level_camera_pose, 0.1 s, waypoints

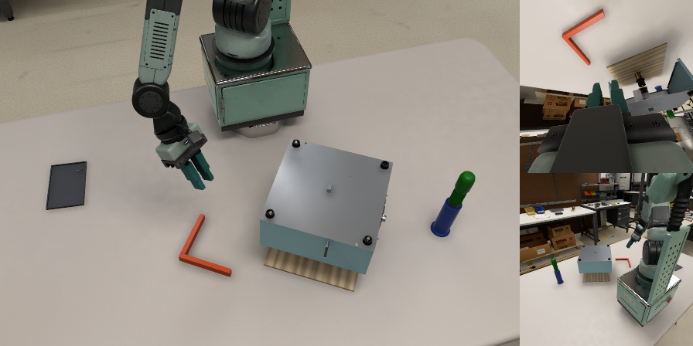R -123 875 673, 39 88 -26, 56 -1 83, 20. Camera 1085, 0 78 62, 100 0 0
R469719418539588474556499583020

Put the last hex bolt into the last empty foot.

R450725427515596476586499551020
